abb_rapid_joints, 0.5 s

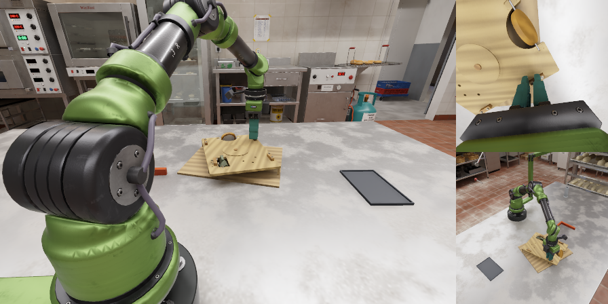R joints 14 55 -19 62 -5 78 49, 510 -230 56, 0 0 -100, 97 -24 1, 12. Camera -174 -122 314, 90 -2 -43, -3 -100 -1
MoveAbsJ [14.5,54.5,-19.3,61.6,-5.0,77.9,48.6], vmax, fine, tool0;
g_MoveTo 12.0;

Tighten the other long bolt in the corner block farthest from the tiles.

MoveAbsJ [18.2,52.9,-11.8,62.7,-11.7,76.8,17.7], vmax, fine, tool0;
